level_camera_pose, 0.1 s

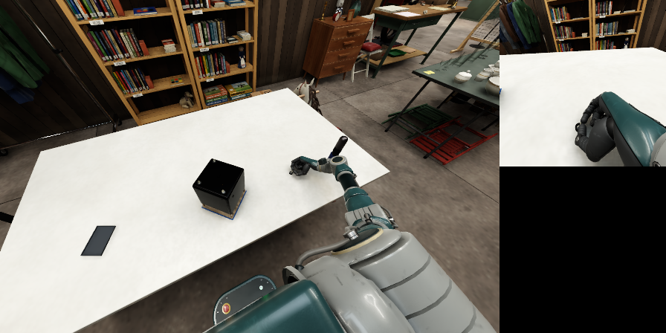R 219 702 510, -65 74 -16, -30 -6 95, 0, tips 18 38 106, 19 54 108, 7 44 69, -10 41 61, -21 40 55. Base. Head -25 52. Camera 714, 0 79 61, 100 0 0
R555676377435574484470494595000t500500500i500500500m500500500r500500500l500500500 B500500500 E500500

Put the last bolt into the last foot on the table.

R555676378t500501500i500499499m500500499l500500499
